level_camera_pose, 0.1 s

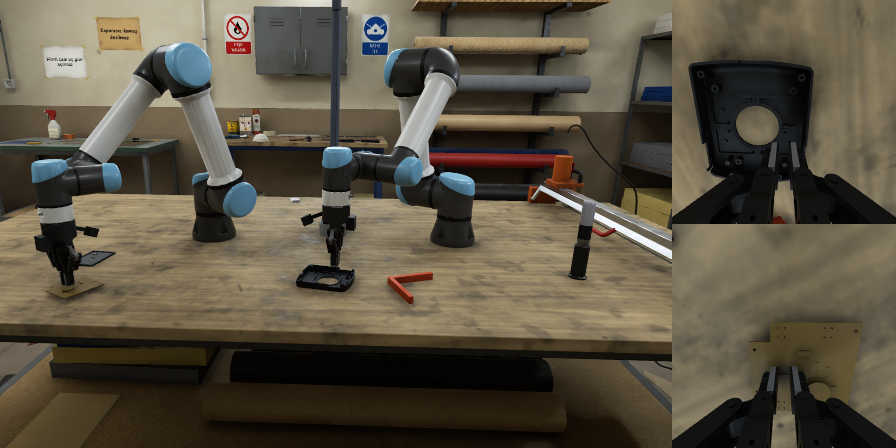R -693 464 1095, 0 100 -1, 86 0 -51, 12. L 2 438 1185, -1 100 -1, 22 1 98, 10. Camera 1260, 0 28 96, 100 -1 0
R327616524500600499586500449012 L501609546499600499522501598010

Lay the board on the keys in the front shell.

R327617524500600500586500449009
